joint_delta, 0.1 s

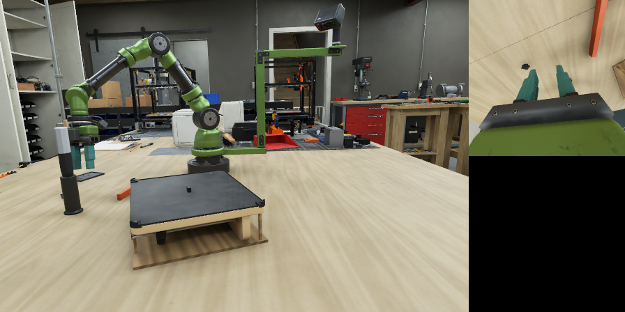R joints 60 27 3 99 -7 58 -69, 263 -362 100, 15 2 -99, 17 98 5, 38. Camera 1141 149 301, -98 -4 -20, -3 100 -3

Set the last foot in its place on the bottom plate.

R510562454468645424371500
